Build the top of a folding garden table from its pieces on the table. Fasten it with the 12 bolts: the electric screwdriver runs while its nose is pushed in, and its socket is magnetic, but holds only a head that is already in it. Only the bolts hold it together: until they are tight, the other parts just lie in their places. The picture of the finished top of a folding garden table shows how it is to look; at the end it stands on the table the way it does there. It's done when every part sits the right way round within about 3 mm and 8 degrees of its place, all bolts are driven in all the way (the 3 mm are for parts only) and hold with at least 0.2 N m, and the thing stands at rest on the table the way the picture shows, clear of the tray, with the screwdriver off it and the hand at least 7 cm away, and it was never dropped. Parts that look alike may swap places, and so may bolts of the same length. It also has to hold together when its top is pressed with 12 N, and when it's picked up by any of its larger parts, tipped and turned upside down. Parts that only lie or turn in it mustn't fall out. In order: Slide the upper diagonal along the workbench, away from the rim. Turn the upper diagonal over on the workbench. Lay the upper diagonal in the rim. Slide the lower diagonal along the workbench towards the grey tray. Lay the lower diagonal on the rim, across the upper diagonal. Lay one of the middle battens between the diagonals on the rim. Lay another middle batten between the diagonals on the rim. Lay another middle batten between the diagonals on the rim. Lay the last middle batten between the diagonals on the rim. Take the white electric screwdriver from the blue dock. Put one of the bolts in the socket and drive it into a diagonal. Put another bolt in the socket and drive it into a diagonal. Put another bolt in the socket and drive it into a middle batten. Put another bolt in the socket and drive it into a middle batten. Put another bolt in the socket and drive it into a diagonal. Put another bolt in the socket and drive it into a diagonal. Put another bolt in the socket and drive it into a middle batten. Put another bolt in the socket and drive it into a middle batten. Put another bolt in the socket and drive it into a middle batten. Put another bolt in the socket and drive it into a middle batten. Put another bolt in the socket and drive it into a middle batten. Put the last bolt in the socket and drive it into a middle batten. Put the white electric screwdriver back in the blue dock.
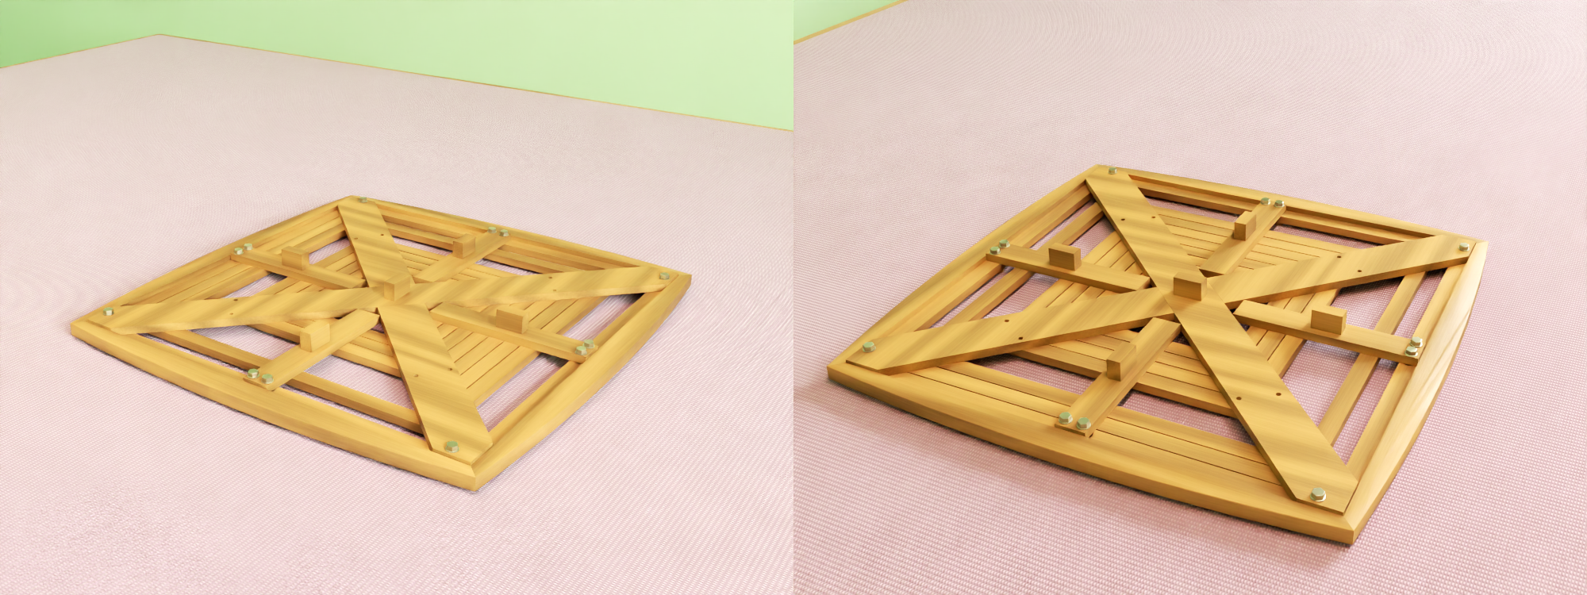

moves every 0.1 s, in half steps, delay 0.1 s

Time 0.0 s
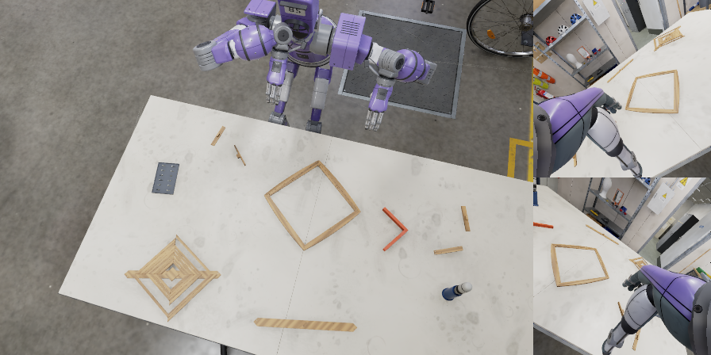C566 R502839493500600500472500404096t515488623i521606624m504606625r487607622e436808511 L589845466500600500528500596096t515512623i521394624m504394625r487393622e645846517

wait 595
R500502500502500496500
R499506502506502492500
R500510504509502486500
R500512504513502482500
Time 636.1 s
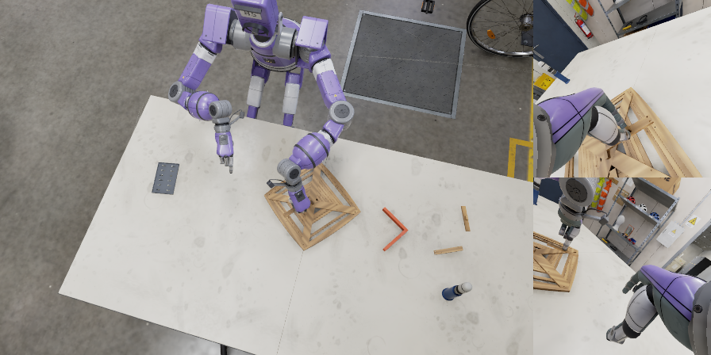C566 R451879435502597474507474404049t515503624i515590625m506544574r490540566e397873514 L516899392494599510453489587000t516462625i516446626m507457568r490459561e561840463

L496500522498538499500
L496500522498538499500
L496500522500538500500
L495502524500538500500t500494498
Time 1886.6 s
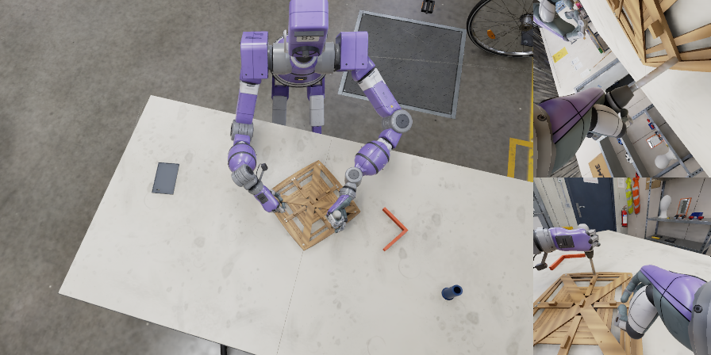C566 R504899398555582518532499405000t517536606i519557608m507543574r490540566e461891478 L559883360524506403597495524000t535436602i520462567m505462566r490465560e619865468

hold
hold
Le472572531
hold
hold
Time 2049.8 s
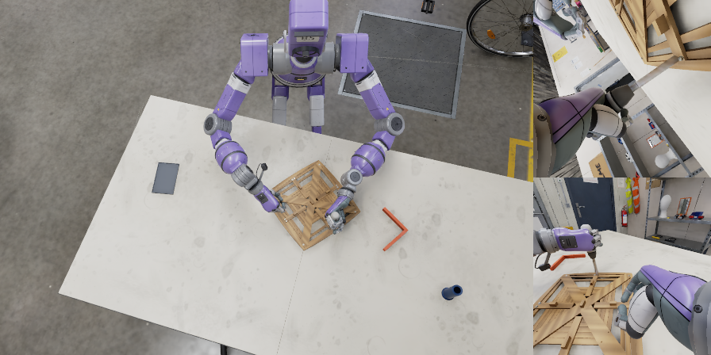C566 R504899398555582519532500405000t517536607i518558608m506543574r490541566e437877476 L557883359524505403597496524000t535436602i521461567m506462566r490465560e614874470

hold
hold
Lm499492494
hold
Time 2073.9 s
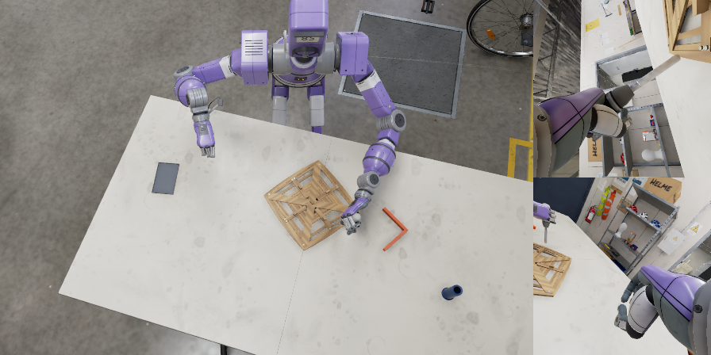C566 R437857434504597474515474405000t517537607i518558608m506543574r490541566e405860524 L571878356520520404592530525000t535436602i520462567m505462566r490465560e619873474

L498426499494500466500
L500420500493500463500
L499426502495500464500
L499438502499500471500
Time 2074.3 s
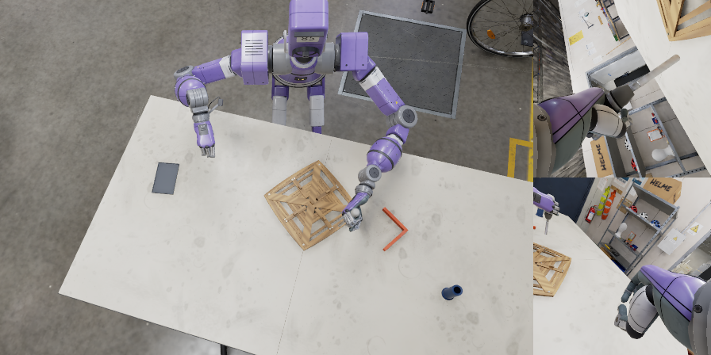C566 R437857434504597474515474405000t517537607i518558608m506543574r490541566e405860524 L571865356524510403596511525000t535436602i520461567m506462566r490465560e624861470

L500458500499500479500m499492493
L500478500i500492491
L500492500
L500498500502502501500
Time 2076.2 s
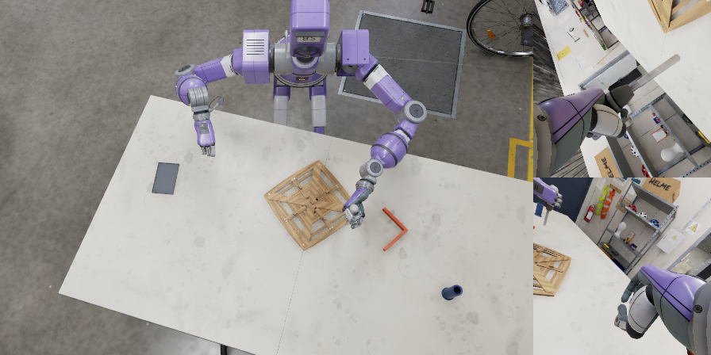C566 R437857435504597474514474404000t517537607i518558608m506543574r490541566e407860526 L570855355522504403597496522000t535436602i520461566m506462566r490465560e629849466

B499526477
B498529473
Lm499492494 B498532470
B499535469
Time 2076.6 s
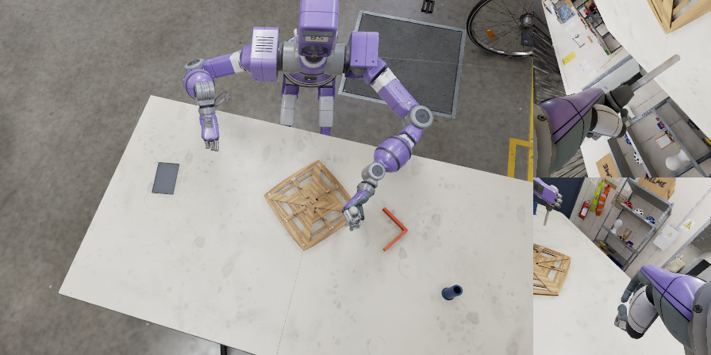C566 R441857443502597474506474404000t517537607i518558608m506543574r490541566e420860537 L568855353515504401599496515000t535436602i520461566m506462566r490465560e635849458

B499538466
B499539465
B499538464
B499539464
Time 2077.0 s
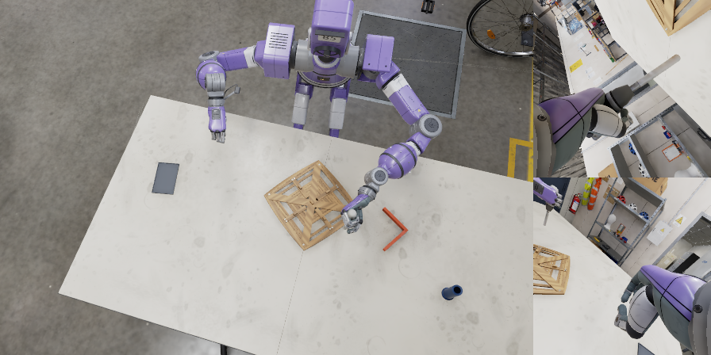C566 R448857452499597474497474403000t517537607i518558608m506543574r490541566e436860548 L565855350505504400600496505000t535436602i520461566m505462566r490465560e642849447

B498538465
B498537466
B499534468
B499533470
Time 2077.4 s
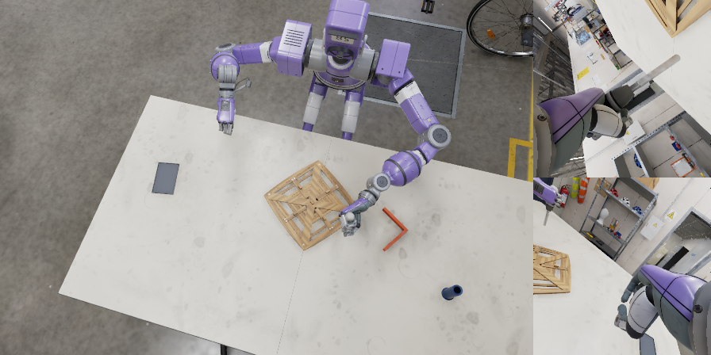C566 R454856459497597474488474404000t517537607i518558608m506543574r490541566e449860555 L562855347497504400600496496000t535436602i520461566m505462566r490465560e646849439

B499529474
Lr499493493 B499526477
L499498502 B499521480
Lm501492493 B499517484
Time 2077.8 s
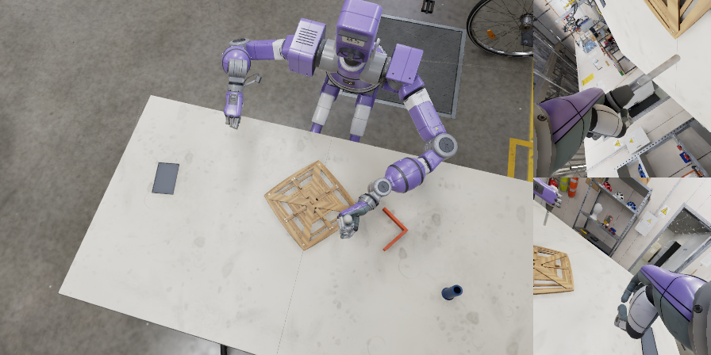C566 R460856465495597474481474405000t517537607i518558608m506543574r490541566e462860561 L558855345489504401599496488000t535436602i520461566m505462566r490465560e650849429

Li501492491 B499512489
B499507493
Lm500492494 B500497503
hold
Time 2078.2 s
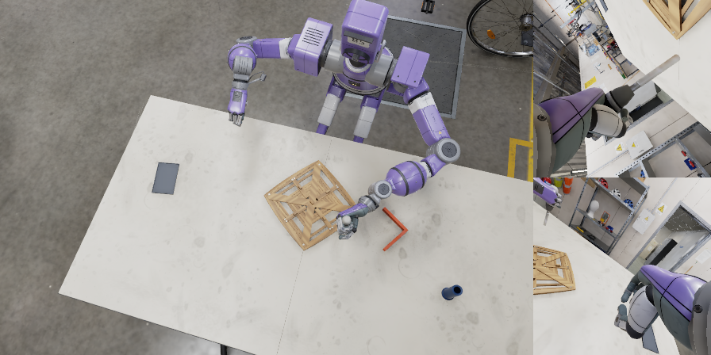C566 R463856468494597475477474406000t517537607i518558608m506543574r490541566e468860563 L556855345485504401599496484000t535436602i520462566m506463566r490465560e652849426

Lr499492494
hold
hold
hold
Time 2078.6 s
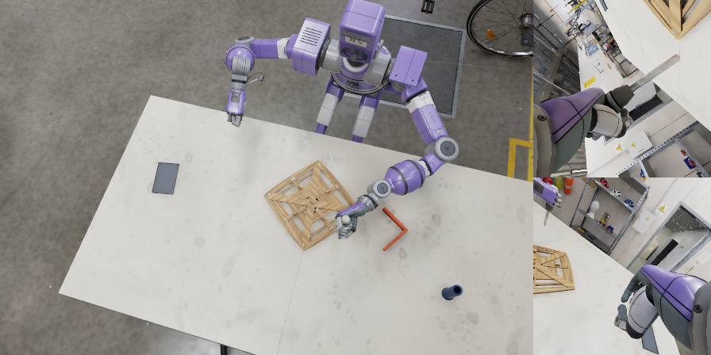C566 R462857467494597475478474406000t517537607i518558608m506543574r490541566e467860563 L557855345486504401599496486000t535436602i520462566m506462566r490465560e651849426

hold
Lm499492494
hold
hold
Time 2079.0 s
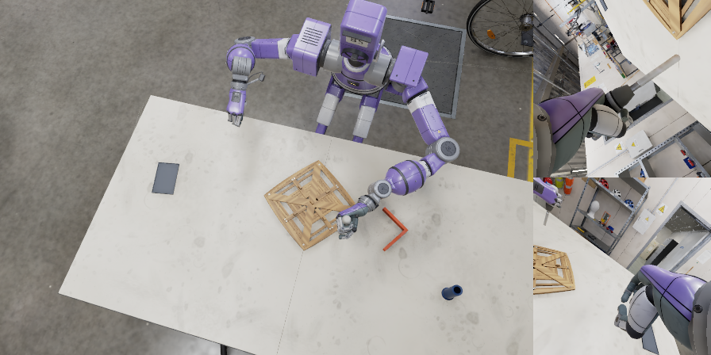C566 R462857467494597475478474406000t517537607i518558608m506543574r490541566e467860563 L557855345486504401599496486000t535436602i520462566m505462566r490465560e651849426

hold
hold
Lm500492494
hold
hold
Lr500492494
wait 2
B500498502
B500495505
B501492508
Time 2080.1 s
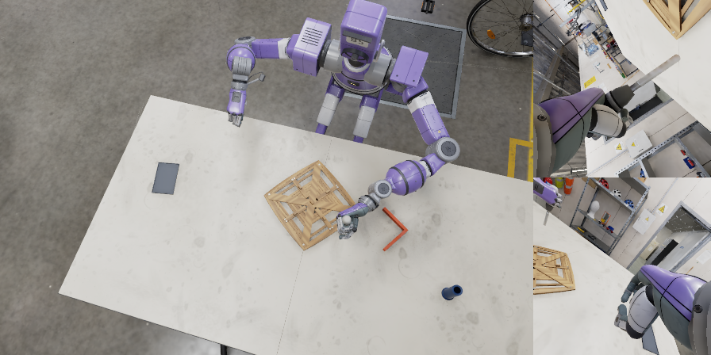C566 R462857467494597475478474406000t517537607i518558608m506543574r490541566e466860562 L557855345486504401599496486000t535436602i520461567m505462566r491465560e651849427

B501490510
B501488510
Lm501492494 B501488510
B501488511
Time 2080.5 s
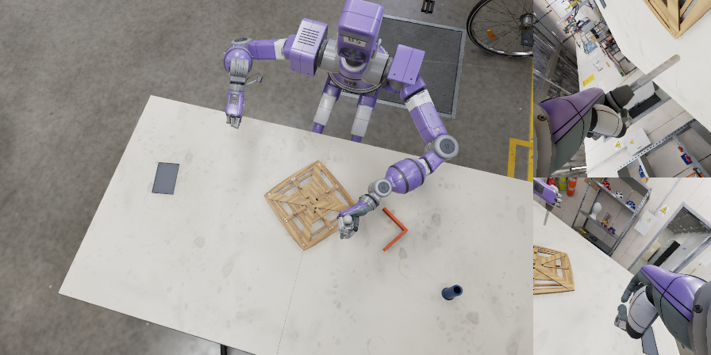C566 R460857465495597475481474405000t517537607i518558608m506543574r490541566e461860560 L558855345489504401599496489000t535436602i520461567m505462566r491465560e650849430

B501487513
Lm500492494 B501485513
B501484513
L500498500 B501484514
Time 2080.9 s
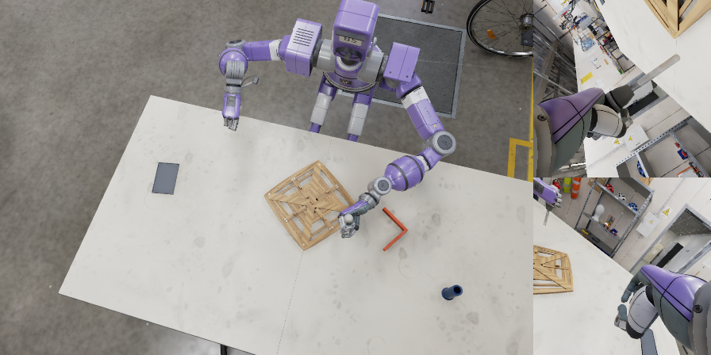C566 R457857462496597474484474405000t517537607i518558608m506543574r490541566e454860557 L560855346492504400600496492000t535436602i520461567m506462566r491465560e648849435

Lr499492494 B501484516
L503500499 B501482517
Li500492491m499492494 B501482517
B502482516
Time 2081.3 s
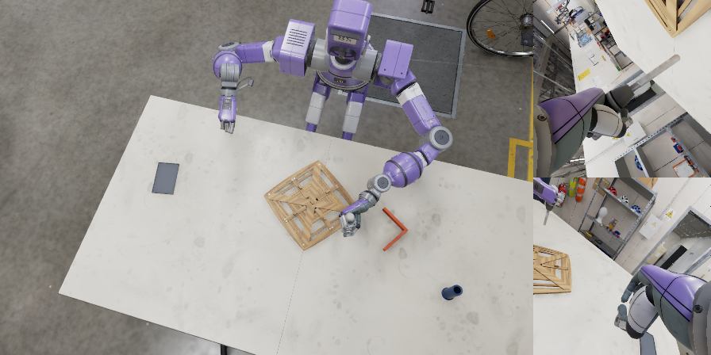C566 R454857459497597474489474404000t517537607i518558608m506543574r490541566e447860554 L562855347497504400600496497000t535436602i520461567m506462566r491465560e646849440

B502482517
B502481517
B500502498
Li501492491
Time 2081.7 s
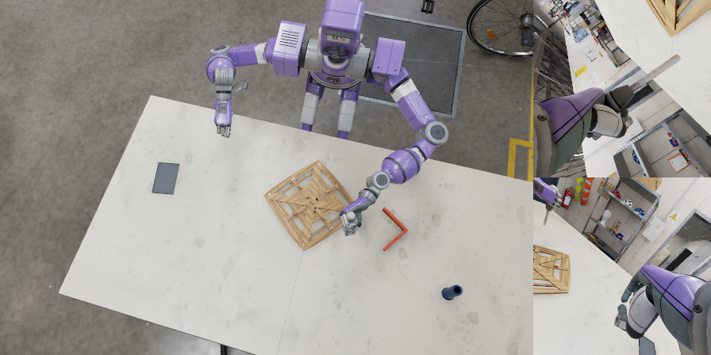C566 R450857455498597474493474404000t517537607i518558608m506543574r490541566e441859550 L563855349502504400600496502000t535436602i520461567m505462566r490465560e644849444

hold
hold
hold
Lr499493493
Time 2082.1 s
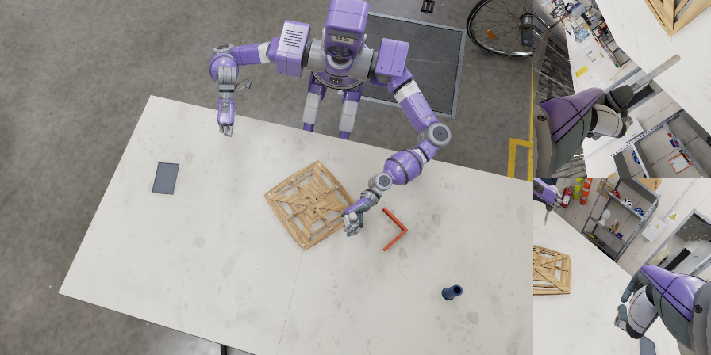C566 R452857456498597474491474404000t517537607i518558608m506543574r490541566e443860552 L562855348499504400600496499000t535436602i520461567m505462566r490465560e645849442

Lm501492493
hold
hold
hold
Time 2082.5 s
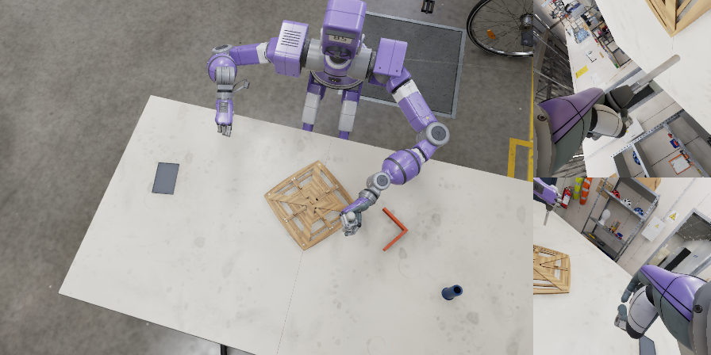C566 R452857456498597474491474404000t517537607i518558608m506543574r490541566e443860552 L563855348500504400600496499000t535436602i520461567m506462566r490465560e645849442

hold
hold
hold
Lm499492494
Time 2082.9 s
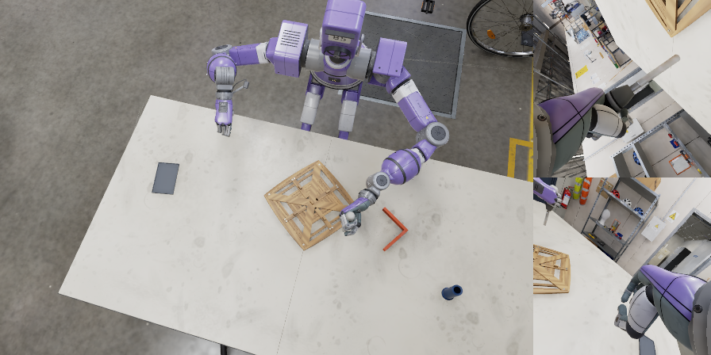C566 R451857456498597474491474404000t517537607i518558608m506543574r490541566e443860552 L562855348500504400600496499000t535436602i520461567m505462566r490465560e645849442

hold
Li501492491
Lr499492494
hold
Lm500492494
hold
hold
hold
hold
Lr500492494
hold
hold
hold
hold
hold
hold
Lm501492494
hold
hold
hold
hold
hold
Lm499492494r499493493
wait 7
Lr499492494
hold
hold
hold
hold
hold
hold
Lm500493493
hold
hold
hold
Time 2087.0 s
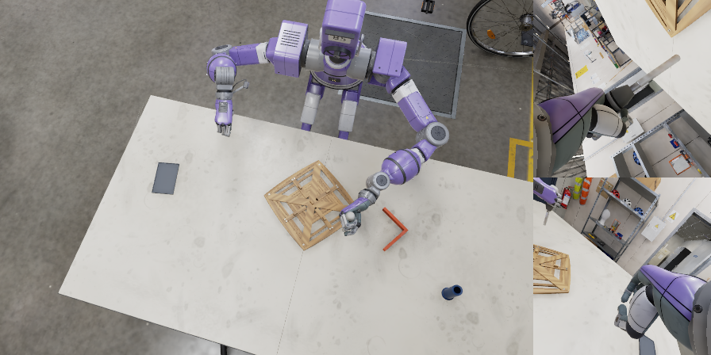C566 R451857456498597474491474404000t517537607i518558608m506543574r490541566e443860552 L562855348500504400600496499000t535436602i520461567m505462566r490465560e645849442

hold
hold
hold
hold
hold
Lm501492494
hold
hold
Lm500492494
hold
hold
hold
hold
hold
Lm499492494
hold
hold
hold
hold
hold
Lm500492494
hold
Lr500492493
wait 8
Lm501492494
hold
hold
hold
Lr499492494
Lm499492493
hold
hold
hold
hold
Lm500492494
hold
hold
hold
Lr499493494
hold
hold
hold
B499503497
B498508493
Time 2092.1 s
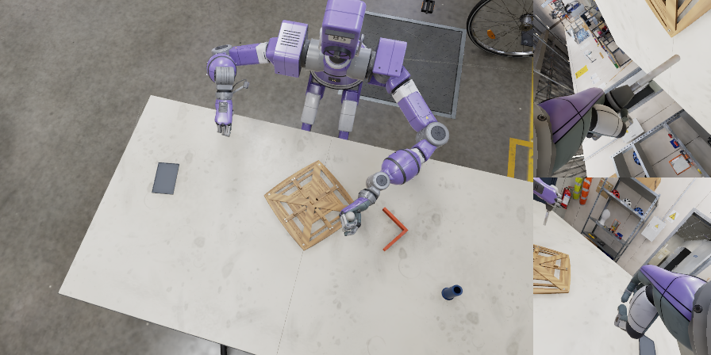C566 R451857457498597474491474404000t517537607i518558608m506543574r490541566e443860552 L562855348499504400600496499000t535436602i520461567m505462566r490465560e645849442

B497514487
B496520482
Li500492490 B495525477
B494529473
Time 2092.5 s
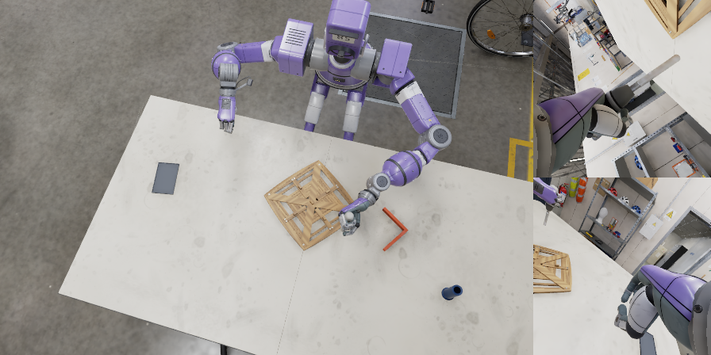C566 R455857461497597474487474404000t517537607i518558608m506543574r490541566e449860556 L561855348495504400600496495000t535436602i520461567m505462566r490465560e647849439

B494533470
B494536468
B493537466
B493537466
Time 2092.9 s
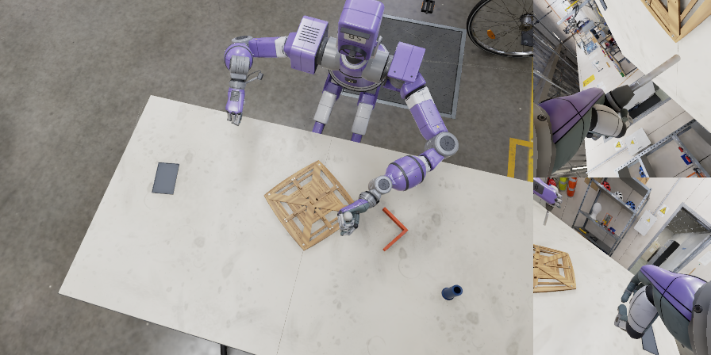C566 R463857471494597475478474406000t517537607i518558608m506543574r490541566e469860566 L558855348485504401599496485000t535436602i520462566m505462566r490465560e653849429

B493535467
Li501492491 B494533469
B494529473
B495526476
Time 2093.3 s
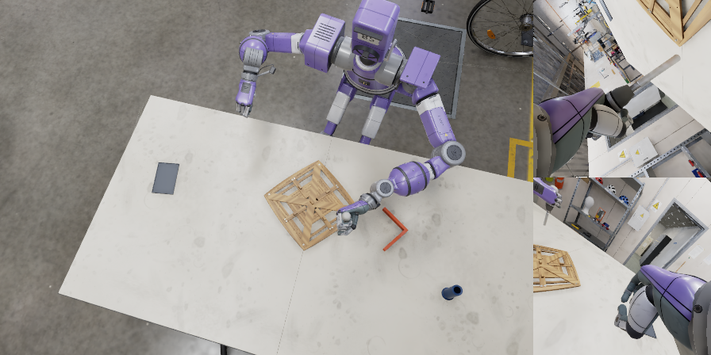C566 R471857478492597475470474408000t517537607i518558608m506543574r490541566e482860572 L555855348478504403597496477000t535436602i520462566m505462566r490465560e656849422

B496520482
B497515486
B498508493
B499504496
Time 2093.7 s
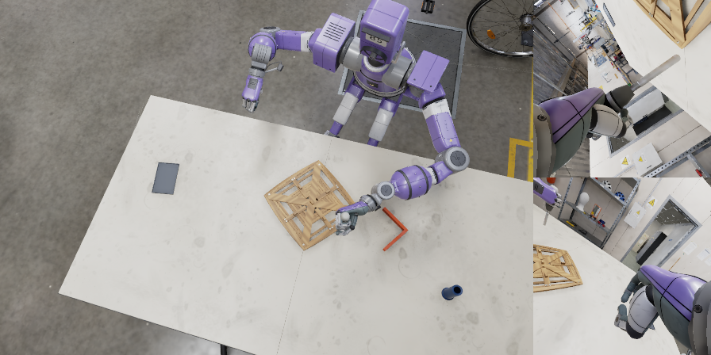C566 R476857482491597476466474410000t517537607i518558608m506543574r490541566e494860576 L554855348472504404596496472000t535436602i520462566m505462566r490465560e658849416

B497505495
B494511488
Li501492491 B490519481
B487526475
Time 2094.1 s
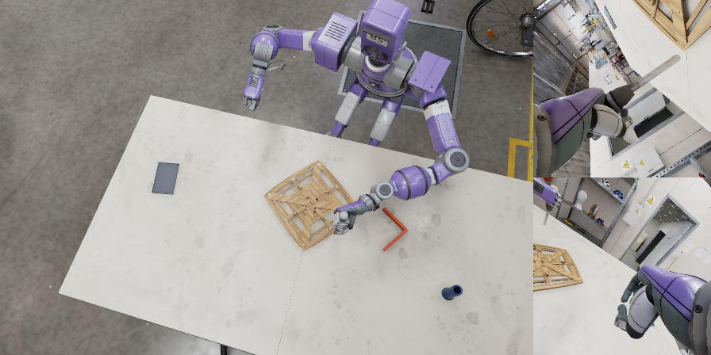C566 R478857485491597476464474411000t517537607i518558608m506543574r490541566e497860578 L552855349470504405595496470000t535436602i520462566m505462566r490465560e659849415

B485531471
B484534467
B483535465
B482536464
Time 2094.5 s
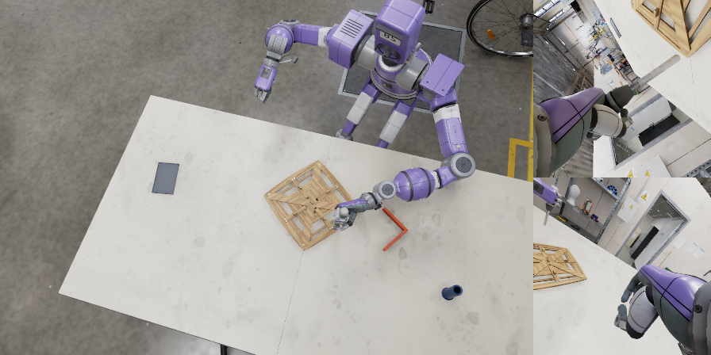C566 R491857497488597477455474415000t517537607i518558608m506543574r490541566e520860588 L551855354461504408592496461000t535436602i520462566m505462566r490465560e663849409

B482536464
Lm501492494 B483535466
B484531469
B486527473
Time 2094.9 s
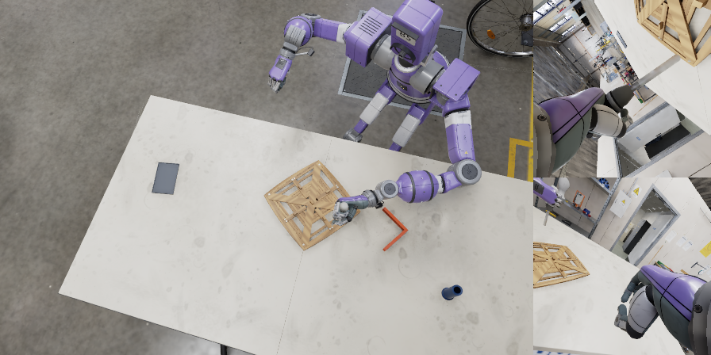C566 R503856506486597478447474419000t517537607i518558608m506543574r490541566e537860593 L550855358453504412588496453000t535436602i520461566m506462566r490465560e666849404

B489522478
Lm500492494 B493516485
B496508491
hold
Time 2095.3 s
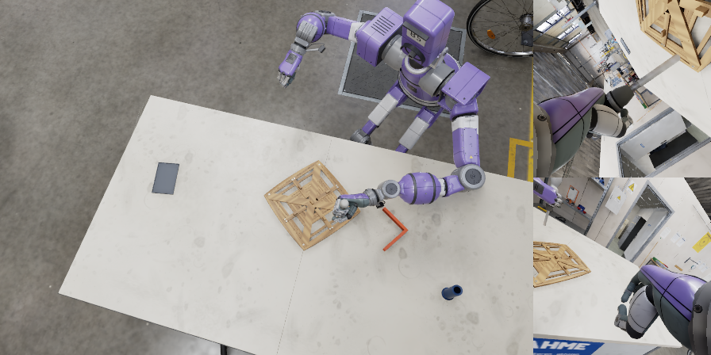C566 R511856511485597479443474422000t517537607i518558608m506543574r490541566e554860597 L550855361448504415585496448000t535436602i520461567m506462566r490465560e668849399

Lm499492494
hold
hold
hold
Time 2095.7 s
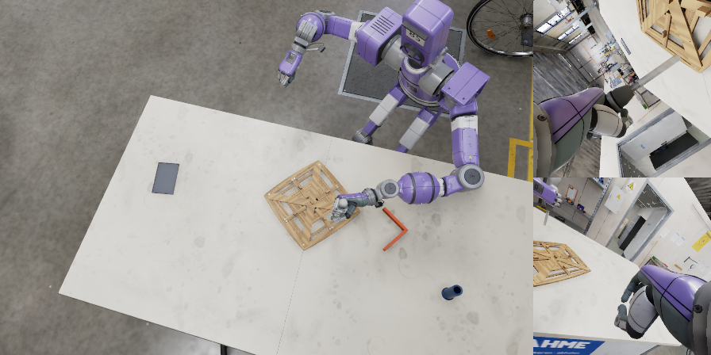C566 R511857512485597479442474422000t517537607i518558608m506543574r490541566e553860597 L549855361448504415585496447000t535436602i520461567m505462566r490465560e668849399

hold
Lr500492494
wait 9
L503498499
L520500490500494500500m501492493r499493493
L542500478500488500500
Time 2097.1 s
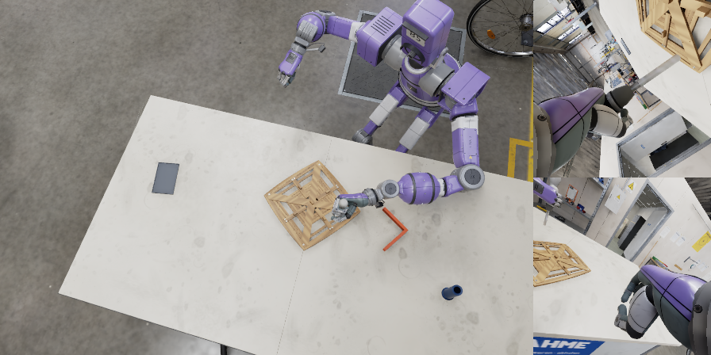C566 R511857512485597479442474422000t517537607i518558608m506543574r490541566e553860597 L549855361448504415585496448000t535436602i520461567m505462566r491465560e669849399

L566500463503482499500
L580498454503478499500
L589498452500474500500
L594498452500472500500r499492494
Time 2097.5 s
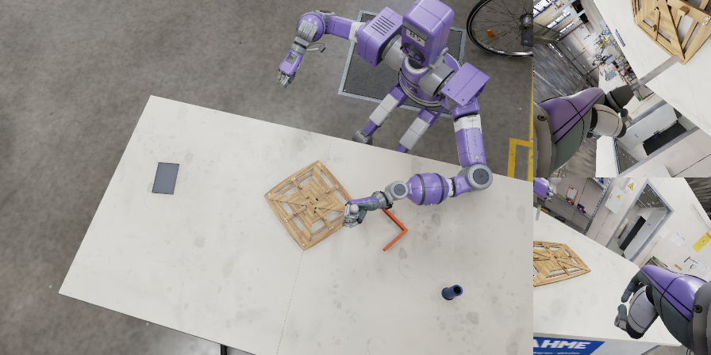C566 R511857512485597479443474422000t517537607i518558608m506543574r490541566e553860597 L564855353460505408591496460000t535436602i520461566m506463566r491465560e680849400

L595498450500474500500m499492494
L596498446501474498500
L595498445501472498500
L595496445500472500500
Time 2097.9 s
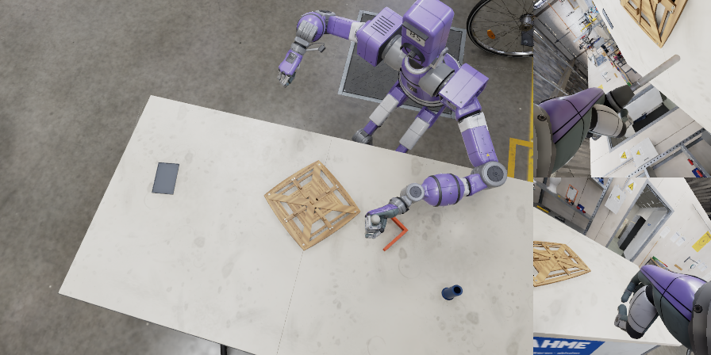C566 R511857512485597479443474422000t517537607i518558608m506543574r490541566e553860597 L582855344475504403597496475000t535436602i520461566m505462566r490465560e689848401

L591496448502474501500e544480510
L595496445502472501500
L597496444500472500500
L596494446500472500500
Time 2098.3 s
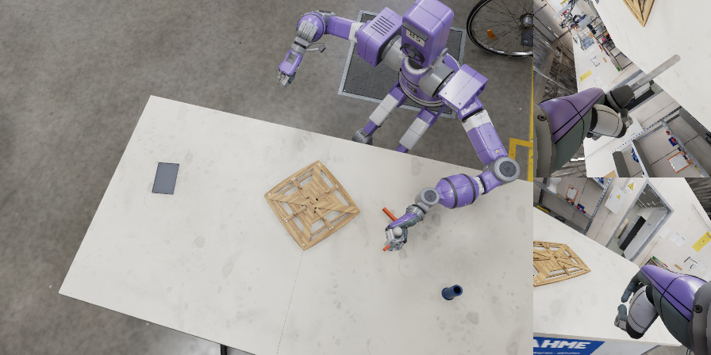C566 R511857512485597479442474422000t517537607i518558608m506543574r490541566e553860597 L605854331497505400600496497000t535436602i520461567m505462566r490465560e701844404

L596498446501474498500
L596498446503474499500m500492494
L598498447502472501500
L596498448500472500500
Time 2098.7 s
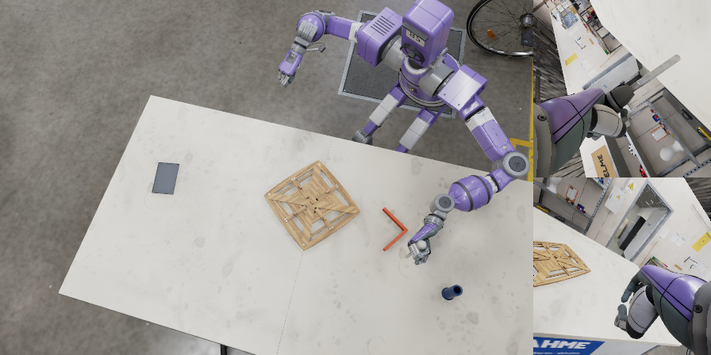C566 R511857512485597479443474422000t517537607i518558608m506543574r490541566e553860597 L626854319516505401599495516000t535436602i520461567m505462566r490465560e707841407

L591498448500474500500
L588498449502474501500
L593500445502472501500
L596502444500472500500e502492501
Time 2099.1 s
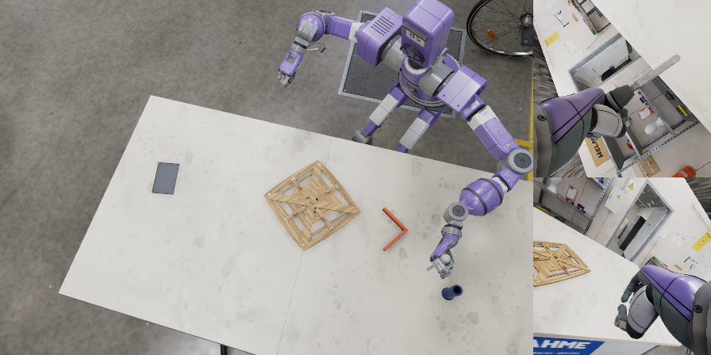C566 R511857512485597479442474422000t517537607i518558608m506543574r490541566e553860597 L646853308534505406594496534000t535436602i520461567m505462566r490465560e710839408

L593502445500474500500
L586500450500476500500
L570504460503480499500
L553502472502484501500
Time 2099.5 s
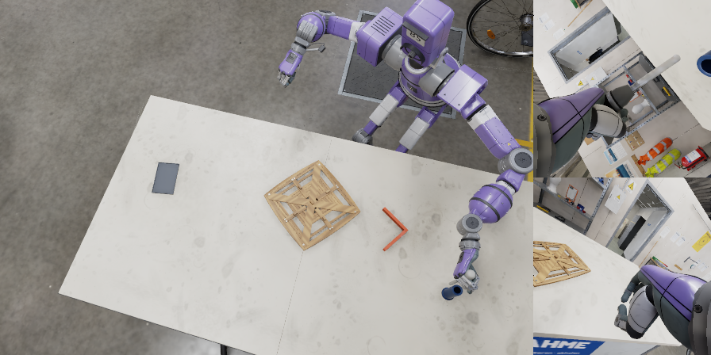C566 R511857512485597479443474422000t517537607i518558608m506543574r490541566e553860597 L665854297551504414586496551000t535436602i520462567m505462566r490465560e709839407

L529500485
hold
hold
hold
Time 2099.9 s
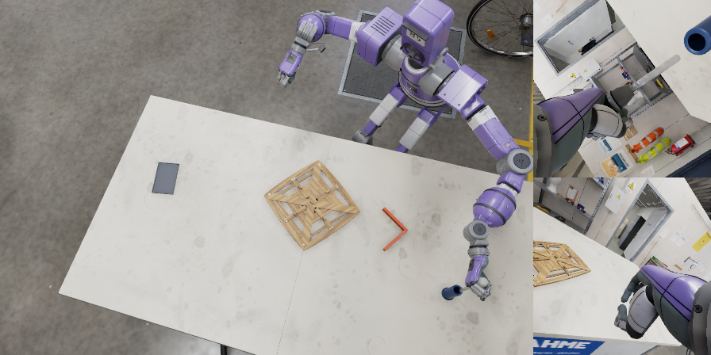C566 R511857512485597479442474422000t517537607i518558608m506543574r490541566e553860597 L671854294555504417583496555000t535436602i520462567m505462566r490465560e708839407

hold
hold
hold
hold
hold
hold
hold
hold
hold
hold
hold
Lm501492494
hold
Lr500492494
Lm500492494
hold
hold
hold
Lr499492494
Lm499492494
hold
hold
hold
hold
hold
hold
hold
hold
hold
Lm500492494
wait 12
Lr499493494
hold
hold
hold
hold
hold
hold
Lm501492493
hold
hold
hold
Lm500492494r499493493
hold
hold
Lm499492494
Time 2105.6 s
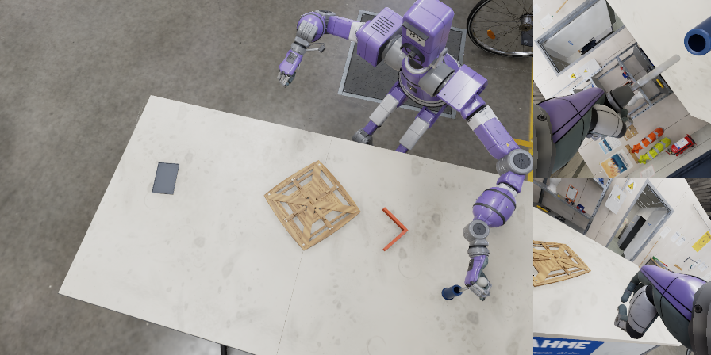C566 R511857512485597479442474422000t517537607i518558608m506543574r490541566e553860597 L671854294555504417583496555000t535436602i520462567m505463566r490465560e708839407

hold
hold
hold
hold
Lr500492494
hold
hold
hold
Lm500492494
hold
hold
hold
hold
hold
hold
hold
hold
Lr499492494
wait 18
Lm501492494
hold
hold
Lm500492494
hold
hold
hold
Li500492491
Lm499492494
hold
hold
Lr499493493
Li501492491
hold
hold
